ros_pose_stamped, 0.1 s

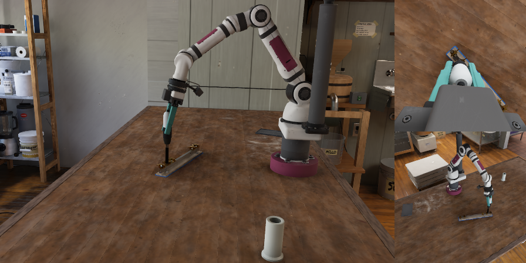R 461 106 158, 24 8 -97, 40 -92 2, 30. Camera 251 1308 470, 8 -96 -25, -100 -9 2
pose: {position: {x: 0.4607, y: 0.1055, z: 0.1584}, orientation: {x: -0.971, y: -0.204, z: -0.126, w: 0.017}}
gripper: {position: 0.0296}

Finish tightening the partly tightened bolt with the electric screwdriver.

pose: {position: {x: 0.4603, y: 0.1055, z: 0.1613}, orientation: {x: -0.971, y: -0.202, z: -0.124, w: 0.019}}
gripper: {position: 0.0202}
